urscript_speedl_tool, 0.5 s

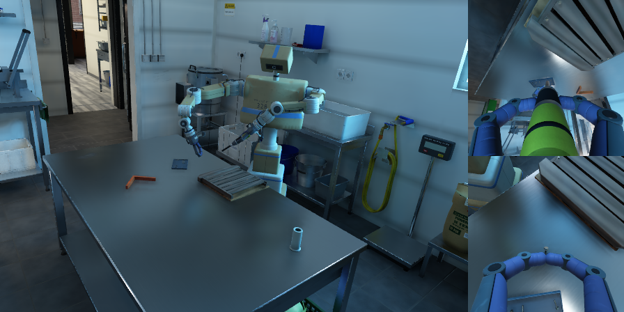R -147 809 1999, 47 88 -5, -9 -1 -100, 0, tips 0 -7 130, 0 6 130. L 69 682 1962, -68 73 10, -13 1 -99, 24, tips 0 22 130, 0 -18 129. Base. Camera 894, 3 37 93, 100 -7 0

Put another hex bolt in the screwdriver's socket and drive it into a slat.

speedl(in_tool([0.126, 0.033, 0.056, -0.01, 0.34, 0.05]), a=5) # right
rq_move(255) # right
set_thumb([0.000, 0.000, 0.000]) # right
set_index([0.000, 0.000, 0.000]) # right
speedl(in_tool([-0.011, 0.001, 0.029, 0.00, 0.01, -0.10]), a=5) # left
rq_move(237) # left
set_thumb([0.000, 0.000, 0.000]) # left
set_index([0.000, 0.000, 0.002]) # left
set_base([0.000, 0.000, 0.000])
